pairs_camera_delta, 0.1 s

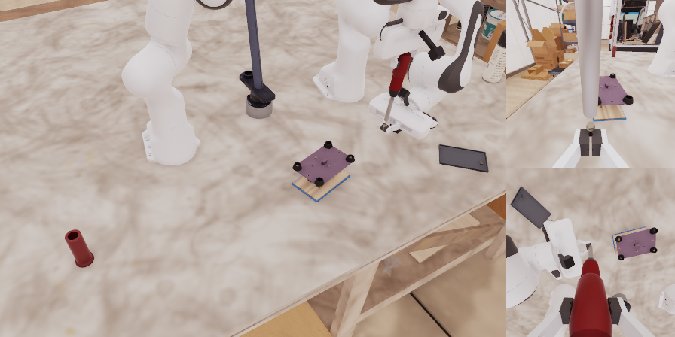R 397 -286 1112, 0 72 70, -88 34 -34, 37. L 405 -125 1279, -76 57 -32, -64 -53 56, 3. Camera 1705, 0 -72 -70

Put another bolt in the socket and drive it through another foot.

R: position x=+0 y=+5 z=+5 grip=-10 | L: position x=+0 y=+0 z=+0 grip=-2
